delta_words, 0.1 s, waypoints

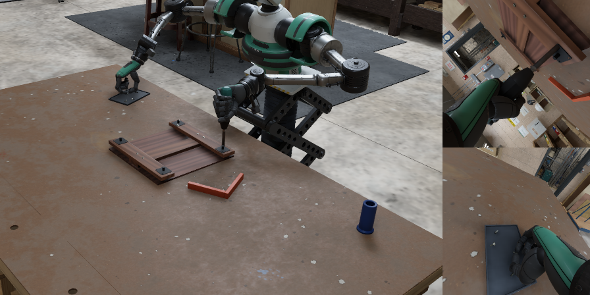R -327 951 2221, 10 97 -21, -91 1 -40, 0, tips 18 36 107, 18 58 108, 6 44 74, -10 40 66, -21 39 59. L 51 782 1693, -5 10 -99, 97 -21 -8, 0, tips 37 -65 102, 20 -35 72, 5 -34 72, -9 -29 69, -21 -28 68. Base. Camera 1714, 2 47 88, 100 -5 0

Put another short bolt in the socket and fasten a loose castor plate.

R down 7 near 1 ccw 1 open 1t500500500i500499500m500500500r500500499l500500500 L down 6 away 1 tipaway 0t497492495i502492479m500490482r498489478l499487478 B500499500
